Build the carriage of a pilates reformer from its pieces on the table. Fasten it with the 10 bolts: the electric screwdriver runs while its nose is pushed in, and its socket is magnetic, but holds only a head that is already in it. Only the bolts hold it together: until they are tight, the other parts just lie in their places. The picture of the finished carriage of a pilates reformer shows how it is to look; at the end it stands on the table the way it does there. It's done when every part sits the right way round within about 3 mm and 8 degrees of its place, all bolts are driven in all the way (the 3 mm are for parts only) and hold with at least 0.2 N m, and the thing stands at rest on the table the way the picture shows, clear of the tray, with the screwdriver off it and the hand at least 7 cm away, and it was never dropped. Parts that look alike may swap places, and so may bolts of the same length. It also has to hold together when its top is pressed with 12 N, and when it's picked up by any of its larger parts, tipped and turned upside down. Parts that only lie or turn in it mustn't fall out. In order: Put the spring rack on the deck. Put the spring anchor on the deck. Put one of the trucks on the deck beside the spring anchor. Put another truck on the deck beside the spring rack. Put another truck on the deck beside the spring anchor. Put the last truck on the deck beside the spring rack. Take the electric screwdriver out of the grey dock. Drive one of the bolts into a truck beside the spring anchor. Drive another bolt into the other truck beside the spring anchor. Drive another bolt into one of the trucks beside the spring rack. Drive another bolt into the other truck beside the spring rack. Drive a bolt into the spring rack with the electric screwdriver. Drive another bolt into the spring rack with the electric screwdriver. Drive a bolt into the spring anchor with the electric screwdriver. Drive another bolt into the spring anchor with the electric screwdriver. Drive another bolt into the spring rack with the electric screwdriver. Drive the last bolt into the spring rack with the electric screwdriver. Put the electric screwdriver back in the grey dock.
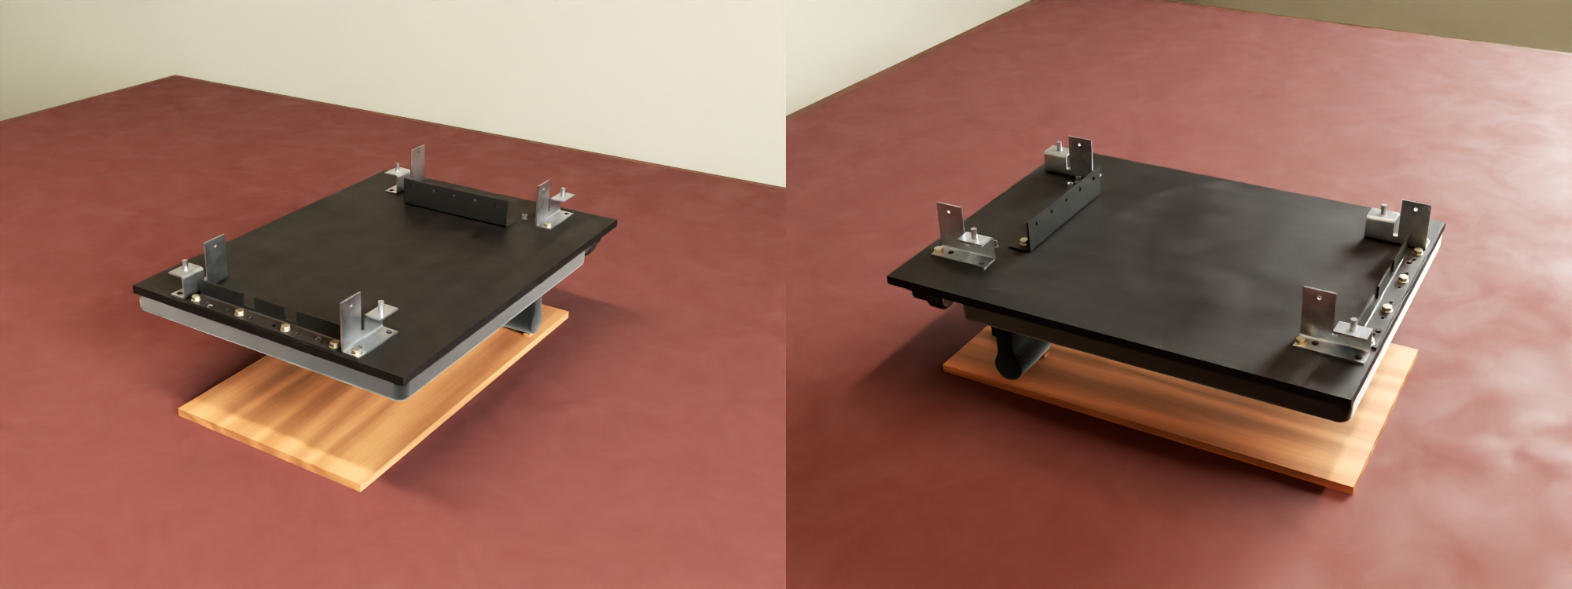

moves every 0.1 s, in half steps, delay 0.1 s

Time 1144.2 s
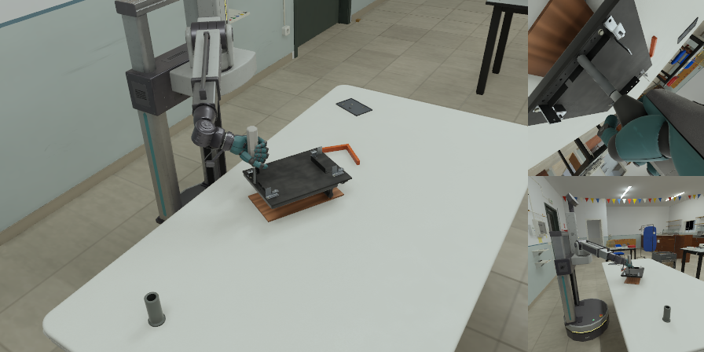C534 R489720596577518439550541576000t537565602i519531574m505529574r492526568l479527568e438691631

Ri500499492
hold
R500506500m501500497
hold
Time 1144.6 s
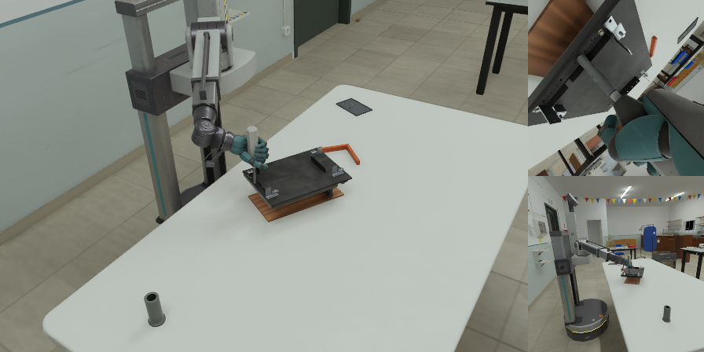C534 R489720596577518439550541576000t537565602i519532574m505529574r492526568l479527567e438691631

hold
hold
R500506500
Rm500499497
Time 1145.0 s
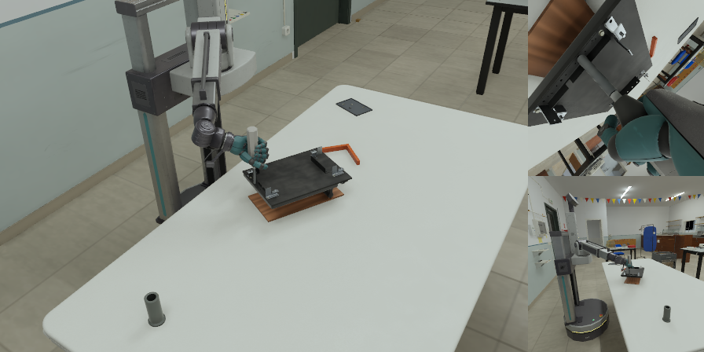C534 R489720596577518439550541576000t537565602i519532574m506529574r492526568l479527567e438691631

hold
Rt497506496
R500506500
Ri501498492
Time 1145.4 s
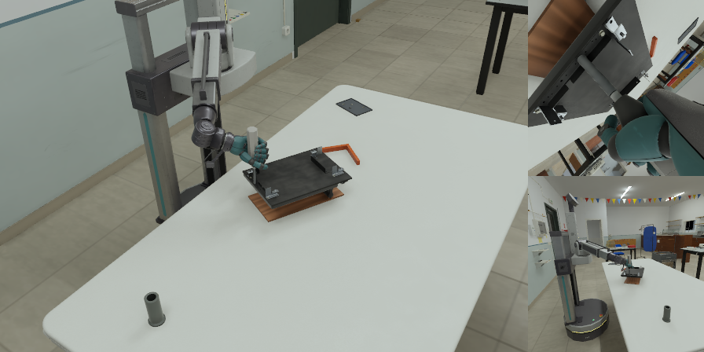C534 R489720596577518439550541576000t536565602i519532574m506529574r492526568l479527567e438691631

hold
R500506500
hold
Rm500500497
